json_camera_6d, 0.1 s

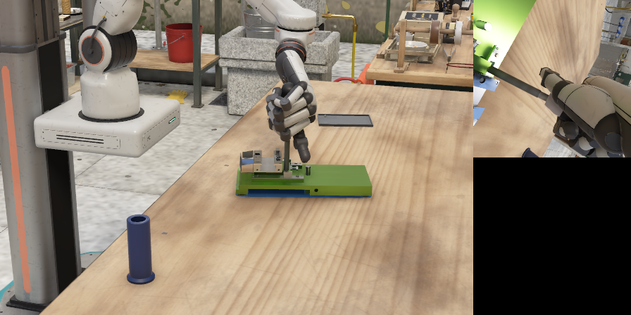R 42 -42 1583, -70 64 -31, 69 51 -52, 0, tips 93 135 112, 31 55 99, 8 52 84, -17 51 80, -41 60 91. Base. Camera 1415, 0 -94 -34
{"arm": {"position": [0.042, -0.042, 1.583], "rotation": [0.173, 0.577, 0.798, 0.688, 0.509, -0.518], "gripper": 0.000, "thumb": [0.093, 0.135, 0.112], "index": [0.031, 0.055, 0.099], "middle": [0.008, 0.052, 0.084], "ring": [-0.017, 0.051, 0.080], "little": [-0.041, 0.060, 0.091]}, "base": [0.000, 0.000, 0.000]}

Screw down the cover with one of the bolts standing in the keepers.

{"arm": {"position": [0.042, -0.043, 1.584], "rotation": [0.169, 0.574, 0.801, 0.693, 0.509, -0.511], "gripper": 0.000, "thumb": [0.092, 0.135, 0.113], "index": [0.031, 0.056, 0.096], "middle": [0.008, 0.054, 0.081], "ring": [-0.017, 0.053, 0.079], "little": [-0.041, 0.061, 0.091]}, "base": [0.000, 0.000, 0.000]}
